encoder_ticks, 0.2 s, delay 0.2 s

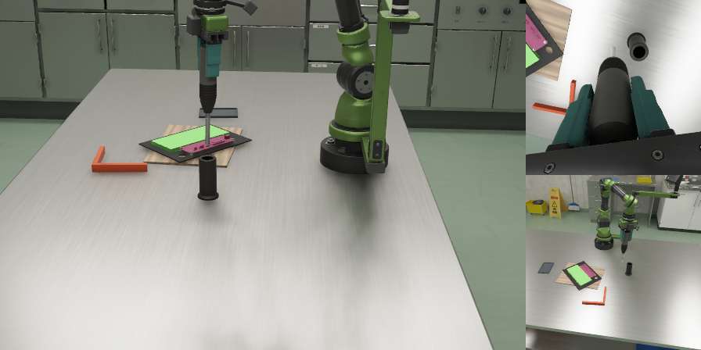R joints -19 10 15 89 -37 98 -22, 340 194 284, 4 -6 -100, -46 89 -7, 37. Camera 156 1829 712, 4 -92 -38, -100 -4 1
1833,2159,2221,3055,1628,3166,1793,37

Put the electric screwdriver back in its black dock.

1813,2210,2247,2987,1645,3193,1742,28
